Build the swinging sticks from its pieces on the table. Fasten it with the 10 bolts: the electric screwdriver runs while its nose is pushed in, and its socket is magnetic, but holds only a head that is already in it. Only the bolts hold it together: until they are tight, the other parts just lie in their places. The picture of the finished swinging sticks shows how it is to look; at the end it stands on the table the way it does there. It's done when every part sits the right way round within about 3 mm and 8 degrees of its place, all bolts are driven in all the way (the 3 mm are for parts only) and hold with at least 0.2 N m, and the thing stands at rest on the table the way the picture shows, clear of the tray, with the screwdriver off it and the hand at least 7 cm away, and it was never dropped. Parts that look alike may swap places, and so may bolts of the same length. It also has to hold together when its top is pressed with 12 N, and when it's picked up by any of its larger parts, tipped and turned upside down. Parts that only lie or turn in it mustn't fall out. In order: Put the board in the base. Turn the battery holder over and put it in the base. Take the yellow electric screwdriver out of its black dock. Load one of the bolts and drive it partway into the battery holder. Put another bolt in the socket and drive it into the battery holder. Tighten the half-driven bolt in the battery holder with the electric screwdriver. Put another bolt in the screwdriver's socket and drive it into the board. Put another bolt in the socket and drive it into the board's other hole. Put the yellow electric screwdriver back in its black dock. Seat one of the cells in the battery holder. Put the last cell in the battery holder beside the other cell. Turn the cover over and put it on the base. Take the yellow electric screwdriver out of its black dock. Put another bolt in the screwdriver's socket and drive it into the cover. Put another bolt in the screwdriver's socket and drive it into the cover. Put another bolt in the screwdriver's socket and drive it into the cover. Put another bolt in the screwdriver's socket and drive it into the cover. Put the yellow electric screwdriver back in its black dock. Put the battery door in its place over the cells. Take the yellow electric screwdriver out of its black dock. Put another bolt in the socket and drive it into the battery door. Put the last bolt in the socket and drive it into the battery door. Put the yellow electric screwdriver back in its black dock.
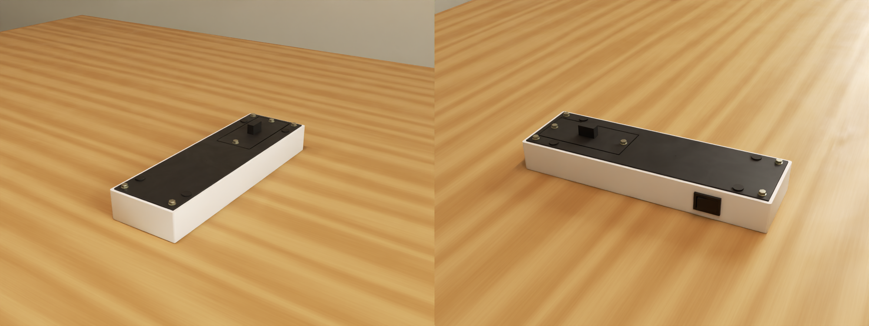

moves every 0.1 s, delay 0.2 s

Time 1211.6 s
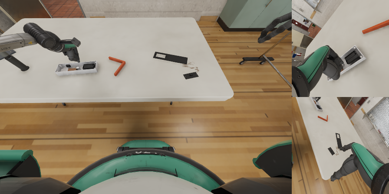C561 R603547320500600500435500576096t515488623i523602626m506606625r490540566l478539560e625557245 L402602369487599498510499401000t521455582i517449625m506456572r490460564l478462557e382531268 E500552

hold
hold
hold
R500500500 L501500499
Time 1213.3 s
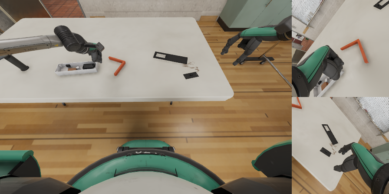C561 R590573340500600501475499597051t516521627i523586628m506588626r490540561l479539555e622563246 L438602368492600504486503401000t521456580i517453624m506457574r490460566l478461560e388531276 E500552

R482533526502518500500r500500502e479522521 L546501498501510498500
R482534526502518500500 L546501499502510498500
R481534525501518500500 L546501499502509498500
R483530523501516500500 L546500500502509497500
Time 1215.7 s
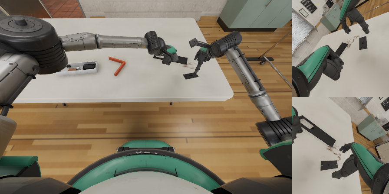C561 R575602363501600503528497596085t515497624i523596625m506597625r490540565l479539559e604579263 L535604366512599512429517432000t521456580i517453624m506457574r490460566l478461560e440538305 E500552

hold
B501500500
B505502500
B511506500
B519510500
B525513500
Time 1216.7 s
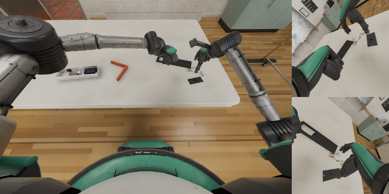C561 R575598359501600503529497596085t515497624i523596625m506597625r490540565l479539559e604575258 L536600363512599512428517433000t521456580i517453624m506457574r490460566l478461560e440534302 E500552

B538519500
B537518500
B535517500
B530516500
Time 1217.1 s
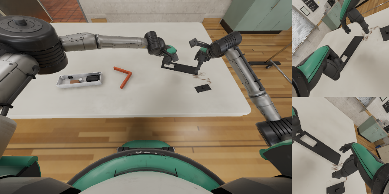C561 R571601361501600503528497596085t515497624i523596625m506597625r490540565l479539559e601578260 L531602365512598512429517432000t521456580i517453624m506457574r490460566l478461560e437536302 E500552

B525513500
B518509500
B512505500
hold
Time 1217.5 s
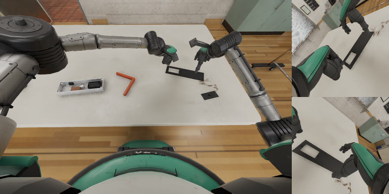C561 R574600360501600503528497596085t515497624i523596625m506597625r490540565l479539559e603577259 L534601363512599512429517432000t521456580i517453624m506457574r490460566l478461560e439535301 E500552

hold
hold
R499499499
hold
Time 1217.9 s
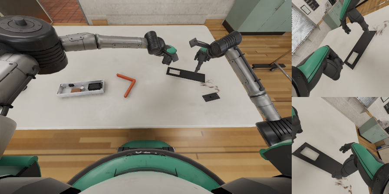C561 R575601360501600503529497596085t515497624i523596625m506597625r490540565l479539559e602578261 L535602364512599512428517433000t521456580i517453624m506457574r490460566l478461560e438536304 E500552

hold
hold
hold
hold
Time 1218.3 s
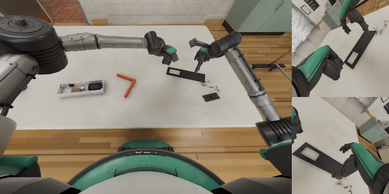C561 R574601361501600503529497596085t515497624i523596625m506597625r490540565l479539559e602578261 L535602365512599512428517433000t521456580i517453624m506457574r490460566l478461560e439536304 E500552

hold
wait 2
R500502500
R500508500
R499515500
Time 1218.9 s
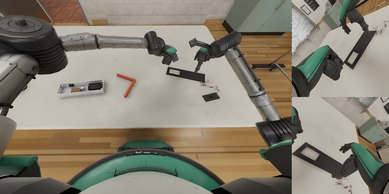C561 R574601361501600503529497596085t515497624i523596625m506597625r490540565l479539559e602578261 L535602365512599512428517433000t521456580i517453624m506457574r490460566l478461560e439536305 E500552

R499521499
R499522499
R500519500
R500512500
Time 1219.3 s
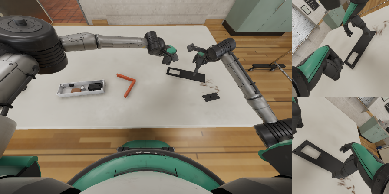C561 R574607360501600503529497596085t515497624i523596625m506597625r490540565l479539559e602579260 L535602365512599512428517433000t521456580i517453624m506457574r490460566l478461560e439536305 E500552

hold
R500501500
hold
hold
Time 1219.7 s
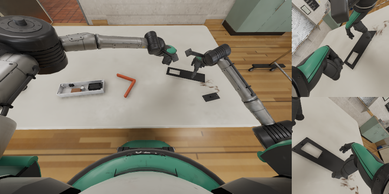C561 R574612361501600503529497596085t515497624i523596625m506597625r490540565l479539559e601581258 L535602365512599512428517433000t521456580i517453624m506457574r490460566l478461560e438536305 E500552

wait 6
L500500500
L501503500
L501508501
L502517502
L503524503
L504529503
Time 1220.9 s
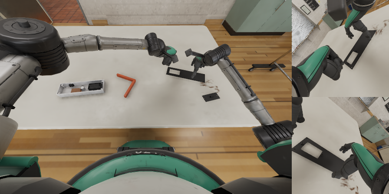C561 R574612361501600503529497596085t515497624i523596625m506597625r490540565l479539559e601581259 L535605365512599512428517433000t521456580i517453624m506457574r490460566l478461560e439537305 E500552

L504529503500501500500
L502525503
L502519502
L501512501
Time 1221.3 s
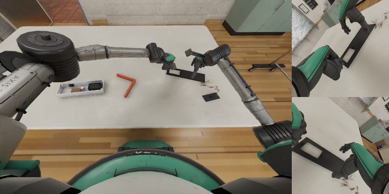C561 R574612361501600503529497596085t515497624i523596625m506597625r490540565l479539559e601581258 L537616366512599512427517433000t521456580i517453624m506457574r490460566l478461560e444543304 E500552

L500506500
hold
hold
hold
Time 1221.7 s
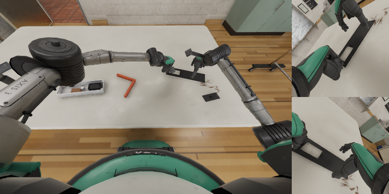C561 R574612361501600503529497596085t515497624i523596625m506597625r490540565l479539559e601581259 L537620366512599512427517433000t521456580i517453624m506457574r490460566l478461560e446546303 E500552

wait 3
L500501500
L500503500
L500505500
L500506499
L500506499500500500500
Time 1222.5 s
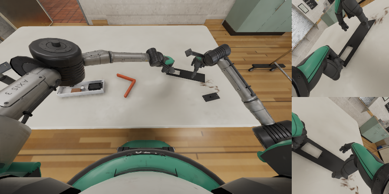C561 R574612361501600503529497596085t515497624i523596625m506597625r490540565l479539559e601581259 L537621367512599512428517433000t521456580i517453624m506457574r490460566l478461560e446547303 E500552

Li500497501
hold
hold
hold
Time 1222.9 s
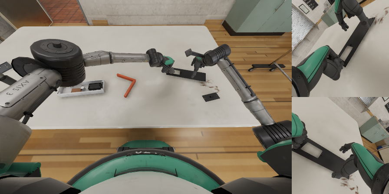C561 R574612361501600503529497596085t515497624i523596625m506597625r490540565l479539559e601581259 L537621367513598512428518433000t521456580i518454624m506457574r490460566l478461560e446547304 E500552

Li499496501
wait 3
L500506499i499495502
hold
Li499494502
hold
R500502501499500499500
R500506501 L500506499i499494502
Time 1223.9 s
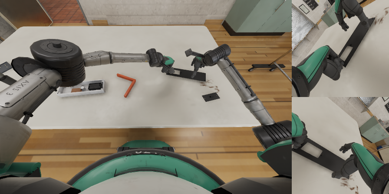C561 R574612361501600503529497596085t515497624i523596625m506597625r490540565l479539559e601581259 L537621367513598513428518433000t521456580i517453624m506457574r490460566l478461560e446547304 E500552

R500511501499500498500
R501516501499500497500
R501517501499499497500 Li499494502
R501516501499499498500
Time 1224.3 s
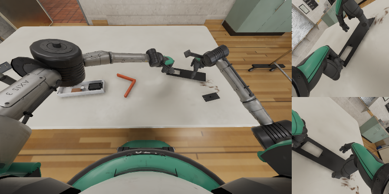C561 R574614361502600502529497596085t515497624i523596625m506597625r490540565l479539559e600581259 L537621367513598512428518433000t521456580i517453624m506457574r490460566l478461560e446547304 E500552

R500513501499500499500 Li499493502
R500509501
hold
hold
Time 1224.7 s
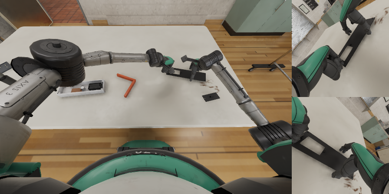C561 R575620361505600501528498596085t515497624i523596625m506597625r490540565l479539559e599582259 L537621367513598512428518433000t521456580i517453624m506457574r490460566l478461560e446547304 E500552

hold
hold
hold
Li498492502
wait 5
R500501501 Li498491502
R500502501
R500503501
Li498490503
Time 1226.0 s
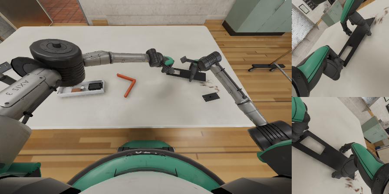C561 R575621361506600501528498596085t515497624i523596625m506597625r490540565l479539559e599583259 L537621367513598512428518433000t521456580i517453624m506457574r490460566l478461560e446547304 E500552

R501502500
R501502500
R501503501
R500503501
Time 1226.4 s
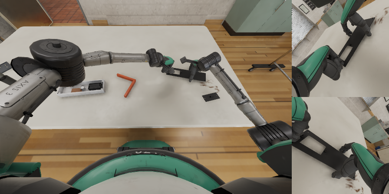C561 R575622361506600501528498596085t515497624i523596625m506597625r490540565l479539559e599583259 L537621367513598512428518433000t521456580i517452624m506457574r490460566l478461560e446547304 E500552

R500501501
Li499494501
hold
Li499495501
Rt501501500
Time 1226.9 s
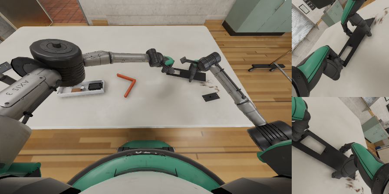C561 R575622361505600501528498596085t515496624i523596625m506597625r490540565l479539559e599583259 L537621367513598512428518433000t521456580i517450625m506457574r490460566l478461560e446547304 E500552

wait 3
R500500500t501501501
R500499500
Li499495501
R501500501
Rt500500499
hold
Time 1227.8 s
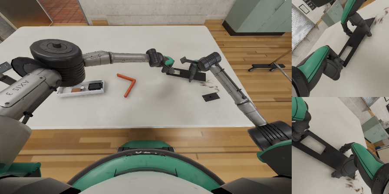C561 R575621361505600501528498596085t515497625i523596625m506597625r490540565l479539559e599583259 L537621367513598513428518433000t521456580i517450625m506457574r490460566l478461560e446547304 E500552

hold
Rt499499500
Rt499506500i500495500m500494500
Rt500512500i500489500m500489500
Rt500513500i500488500m500488500 L500506499
